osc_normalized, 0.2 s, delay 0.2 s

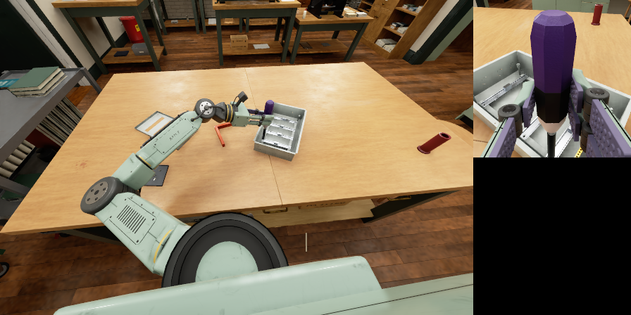R 709 -195 911, 11 -95 -29, -99 -12 1, 30. Base. Head -8 54. Camera 229 -10 1323, 58 -8 -81, -14 -99 0

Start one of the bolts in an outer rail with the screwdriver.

[0.001, 0.000, -0.014, 0.000, 0.000, 0.000, 1.00, 0.000, 0.000, 0.000, 0.000, 0.000]
